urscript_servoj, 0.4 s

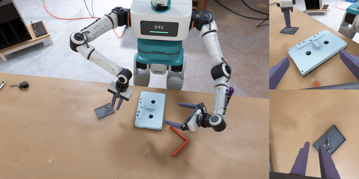R joints 97 34 -114 106 -103 82 88, 465 -215 92, 14 -28 -95, -27 -93 23, 24. L joints 63 22 -46 41 106 -108 79, 506 123 156, -43 -73 -53, -86 51 -1, 128. Torso joints 356. Base. Camera 1151 72 1210, -59 -14 -80, -16 99 -5
servoj([1.6865, 0.6009, -1.9819, 1.8462, -1.8006, 1.4371, 1.5328]) # right
rq_move(208) # right
servoj([1.1053, 0.3860, -0.8099, 0.7195, 1.8533, -1.8871, 1.3751]) # left
rq_move(0) # left
set_torso([0.356])
set_base([0.000, 0.000, 0.0000])

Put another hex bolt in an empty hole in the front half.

servoj([1.6702, 0.5816, -2.0183, 1.8961, -1.8755, 1.5446, 1.8927]) # right
rq_move(214) # right
set_base([0.000, 0.000, -0.0003])
